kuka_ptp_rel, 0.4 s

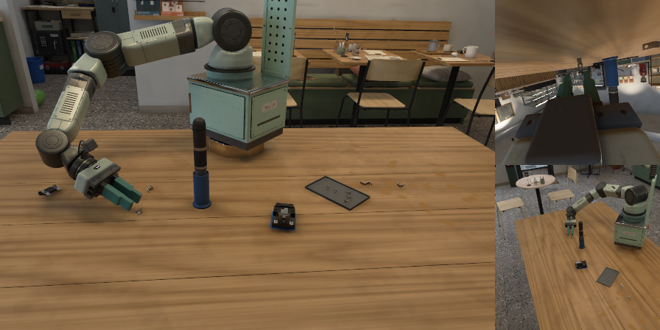R joints 39 98 58 73 -15 64 65, 475 82 41, -31 84 -44, -94 -35 0, 24. Camera 868 743 508, -70 -56 -45, -63 77 3

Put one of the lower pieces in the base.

PTP_REL {A1 0.87, A2 1.26, A3 0.42, A4 -0.10, A5 -1.35, A6 0.45, A7 -0.15}
